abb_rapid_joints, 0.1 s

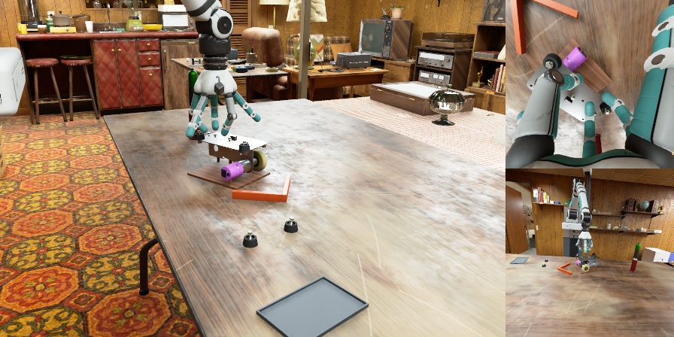R joints -18 43 98 1 38 -94, 583 177 146, -1 0 -100, -37 93 1, 44, tips 0 -29 147, 113 -37 129, 18 24 147, -18 24 147, -112 -36 130. Torso joints 755. Base. Camera 230 -858 437, 38 86 -35, 92 -40 0
MoveAbsJ [-18.4,43.4,98.4,0.6,38.4,-93.8], vmax, fine, tool0;
g_MoveTo 43.7;
Set_thumb [0.0,-29.5,147.1];
Set_index [112.8,-36.6,129.0];
Set_middle [17.9,24.3,146.9];
Set_ring [-17.7,24.0,146.5];
Set_little [-111.9,-36.5,130.1];
Set_torso [755.0];
Set_base [0.0,0.0,0.0];

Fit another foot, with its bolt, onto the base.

MoveAbsJ [-13.5,43.3,98.4,0.0,38.5,-90.8], vmax, fine, tool0;
g_MoveTo 43.6;
Set_index [113.3,-36.9,128.3];
Set_middle [17.4,23.9,146.8];
Set_ring [-17.2,23.7,146.5];
Set_little [-113.4,-36.4,128.5];
